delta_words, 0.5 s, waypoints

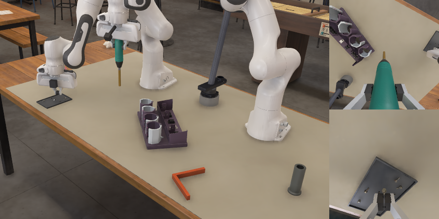R -507 848 1782, 1 100 -2, 98 -1 -18, 2. L -180 543 1634, 0 100 0, -93 0 37, 36. Camera 888, 2 46 89, 100 -4 0

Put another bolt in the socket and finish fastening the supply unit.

R right 72 up 43 near 24 tipnear 11 cw 31 tipright 15 close 2 L up 1 close 10
